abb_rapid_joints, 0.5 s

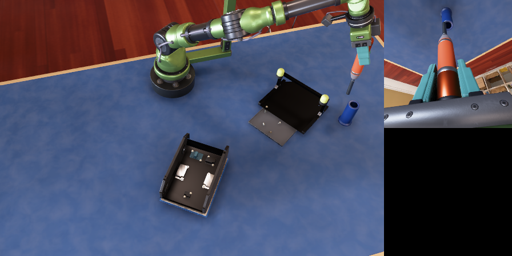R joints -31 52 78 47 -94 101 -11, 323 510 314, 23 35 -91, -85 53 -1, 35. Camera 962 -178 1086, -55 15 -82, 26 97 0
MoveAbsJ [-31.1,51.8,77.5,46.9,-94.1,101.3,-11.0], vmax, fine, tool0;
g_MoveTo 34.5;

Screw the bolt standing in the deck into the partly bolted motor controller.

MoveAbsJ [-4.5,41.3,93.5,76.0,-85.1,99.7,0.1], vmax, fine, tool0;
g_MoveTo 0.0;
